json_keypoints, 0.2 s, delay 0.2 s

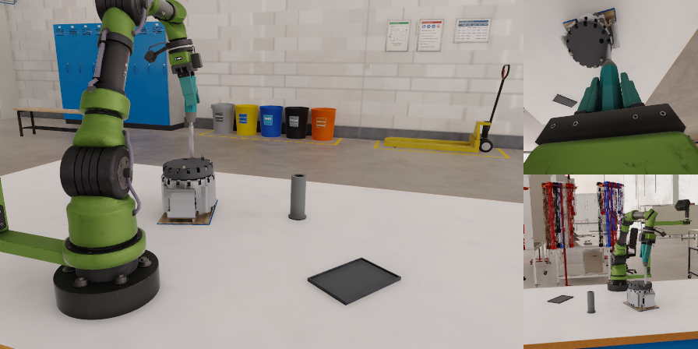R 459 77 293, 5 -20 -98, 95 30 -1, 36. Camera -504 -452 383, 91 31 -26, 33 -94 1
{"arm": {"points": [452.6, 100.7, 410.5, 432.4, 68.8, 293.2, 485.5, 85.5, 292.8]}}

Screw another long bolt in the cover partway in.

{"arm": {"points": [453.4, 103.9, 406.5, 448.5, 76.6, 289.3, 468.0, 82.6, 288.9]}}
